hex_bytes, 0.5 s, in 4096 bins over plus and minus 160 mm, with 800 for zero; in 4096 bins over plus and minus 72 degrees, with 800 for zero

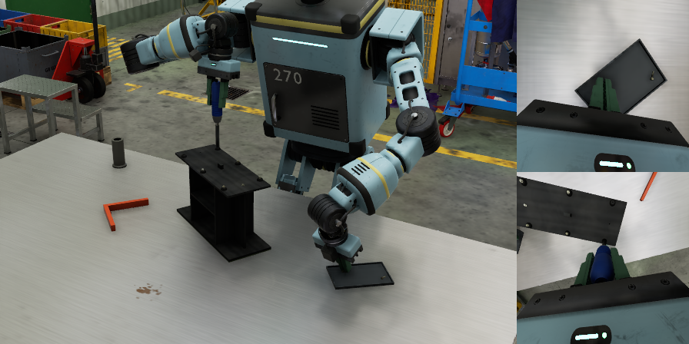R -111 634 1804, -8 99 -12, -82 0 57, 29. L 225 948 1468, 29 90 33, 75 0 -66, 2. Base. Camera 966, 0 42 91, 100 -1 0

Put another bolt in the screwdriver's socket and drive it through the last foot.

800800800800800800FF07F57FF7F7800800800F97800800800
